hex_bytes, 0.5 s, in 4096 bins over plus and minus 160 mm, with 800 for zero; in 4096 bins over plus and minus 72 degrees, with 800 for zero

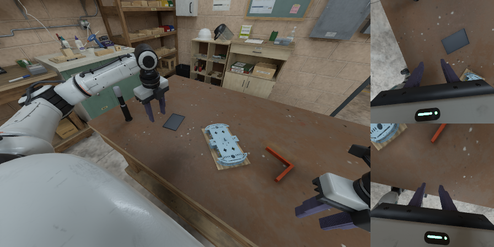R 344 414 71, 0 100 0, 89 0 -47, 44. L -131 366 451, -4 99 13, 66 -7 75, 57. Base. Head 33 43. Camera 557, 0 68 73, 100 0 0

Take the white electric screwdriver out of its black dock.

800800800800800800A7CD677AF6A37A889E93A8EE800800800800800
